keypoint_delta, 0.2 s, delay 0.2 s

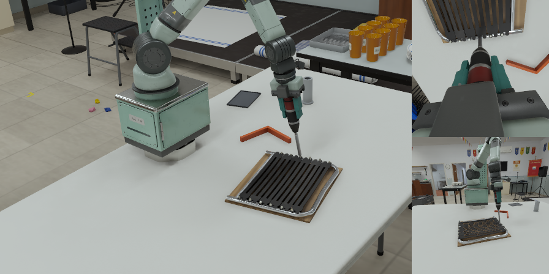R 216 820 1645, 16 99 -2, -86 15 48, 37. Camera 1006, -4 47 88, 100 8 0

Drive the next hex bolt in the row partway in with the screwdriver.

R501504500467506517531495482
